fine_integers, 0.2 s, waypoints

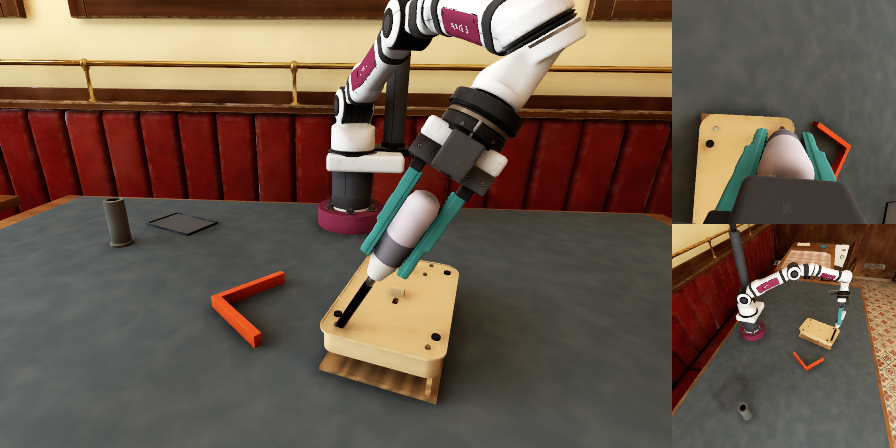R 547 49 170, 10 -50 -86, -26 -85 46, 33. Camera 898 12 334, -93 -5 -35, -6 100 1
54745,4862,16973,26108,-3177,2282,3323

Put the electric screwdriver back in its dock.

54895,5047,17001,26159,-3178,2296,0
